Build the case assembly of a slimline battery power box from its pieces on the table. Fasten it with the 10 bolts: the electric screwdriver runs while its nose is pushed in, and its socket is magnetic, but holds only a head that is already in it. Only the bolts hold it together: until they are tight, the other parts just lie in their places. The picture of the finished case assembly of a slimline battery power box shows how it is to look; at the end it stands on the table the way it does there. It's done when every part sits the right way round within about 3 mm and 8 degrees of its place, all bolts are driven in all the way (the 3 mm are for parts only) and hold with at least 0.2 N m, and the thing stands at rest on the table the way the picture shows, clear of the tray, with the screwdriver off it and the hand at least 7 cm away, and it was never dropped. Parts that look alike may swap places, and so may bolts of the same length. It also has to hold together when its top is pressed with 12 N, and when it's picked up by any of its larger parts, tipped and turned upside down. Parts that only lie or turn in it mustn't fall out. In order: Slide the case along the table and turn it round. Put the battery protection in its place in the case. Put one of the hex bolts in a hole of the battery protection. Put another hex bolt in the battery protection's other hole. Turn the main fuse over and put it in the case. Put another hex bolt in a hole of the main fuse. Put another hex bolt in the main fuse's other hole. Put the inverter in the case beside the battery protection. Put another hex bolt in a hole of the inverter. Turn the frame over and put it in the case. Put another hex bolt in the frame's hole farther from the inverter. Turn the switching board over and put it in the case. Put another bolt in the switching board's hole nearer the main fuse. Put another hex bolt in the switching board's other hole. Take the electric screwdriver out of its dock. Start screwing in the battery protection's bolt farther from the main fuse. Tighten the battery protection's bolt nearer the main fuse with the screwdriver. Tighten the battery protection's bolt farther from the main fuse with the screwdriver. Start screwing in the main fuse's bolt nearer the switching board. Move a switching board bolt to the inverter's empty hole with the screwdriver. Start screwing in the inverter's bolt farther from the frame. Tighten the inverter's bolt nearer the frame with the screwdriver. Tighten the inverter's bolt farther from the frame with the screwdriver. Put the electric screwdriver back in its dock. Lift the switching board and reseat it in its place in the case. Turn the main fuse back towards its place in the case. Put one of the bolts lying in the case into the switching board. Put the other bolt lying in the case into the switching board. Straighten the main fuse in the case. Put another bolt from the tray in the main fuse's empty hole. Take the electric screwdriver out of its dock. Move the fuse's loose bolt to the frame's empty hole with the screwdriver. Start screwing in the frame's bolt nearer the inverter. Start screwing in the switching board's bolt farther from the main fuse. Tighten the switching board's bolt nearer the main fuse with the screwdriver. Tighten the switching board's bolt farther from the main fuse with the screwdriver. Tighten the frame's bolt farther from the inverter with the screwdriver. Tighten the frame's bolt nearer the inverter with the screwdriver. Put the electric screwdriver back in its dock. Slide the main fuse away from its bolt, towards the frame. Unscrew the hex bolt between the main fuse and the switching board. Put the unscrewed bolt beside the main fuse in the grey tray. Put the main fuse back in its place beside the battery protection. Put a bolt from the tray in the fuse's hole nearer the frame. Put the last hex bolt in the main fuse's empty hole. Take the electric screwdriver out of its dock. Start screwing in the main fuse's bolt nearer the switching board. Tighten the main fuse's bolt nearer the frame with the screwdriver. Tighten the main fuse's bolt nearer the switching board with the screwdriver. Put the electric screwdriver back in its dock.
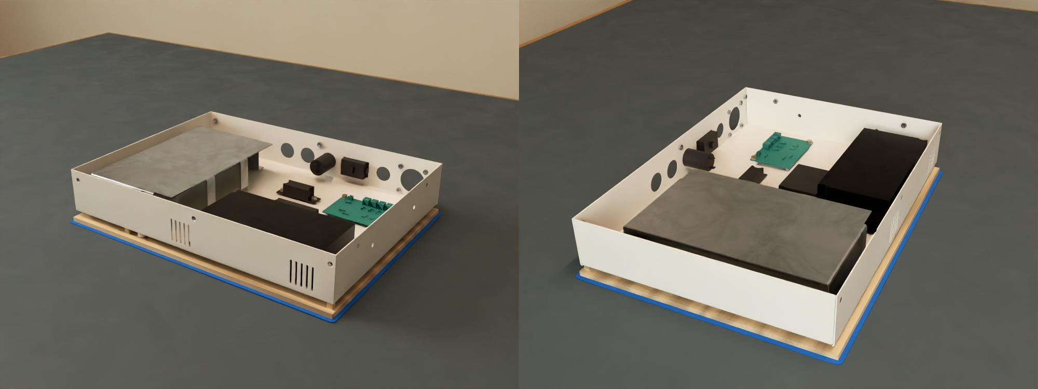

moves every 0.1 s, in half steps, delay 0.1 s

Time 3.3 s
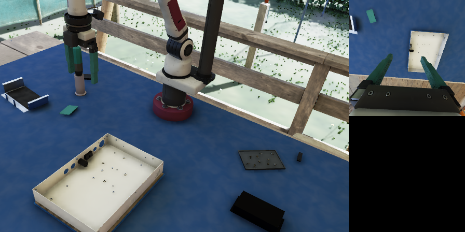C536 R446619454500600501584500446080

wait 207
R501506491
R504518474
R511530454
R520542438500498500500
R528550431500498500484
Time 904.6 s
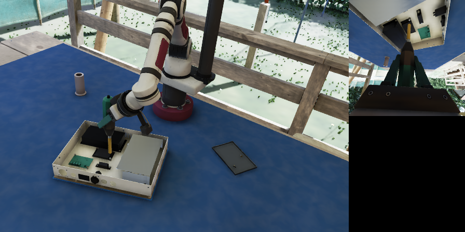C536 R462654447451576543434500424034

R502506501
R503518500499502502500
R503522500
R501522498
R501514498
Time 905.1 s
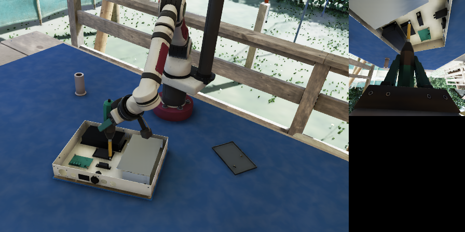C536 R463657447450575543434499425034

hold
hold
R500498500
hold
hold
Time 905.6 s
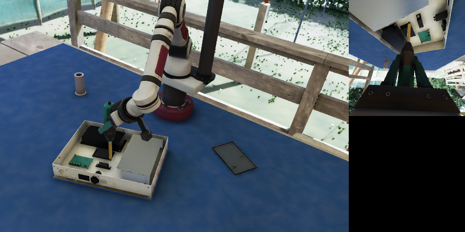C536 R463659447451576543434499425034

hold
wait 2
R499500502
hold
R500502500
R500504500
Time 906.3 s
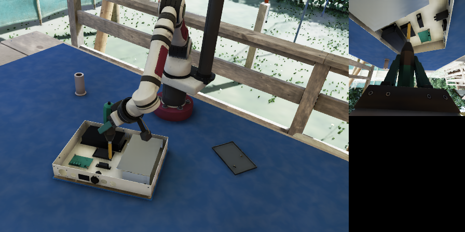C536 R463659447451576543434499425034

R499510502
R499508502
hold
R500502500
R502500501
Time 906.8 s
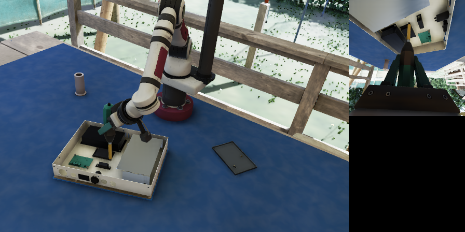C536 R463660447451576543434499425034

hold
hold
hold
hold
hold
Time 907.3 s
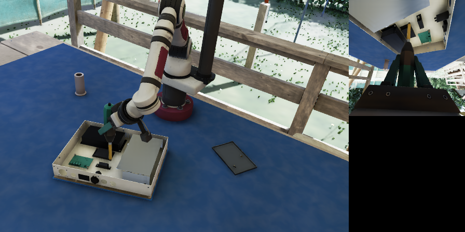C536 R463660447450576543434499425034

hold
hold
hold
R500500500
R500504500
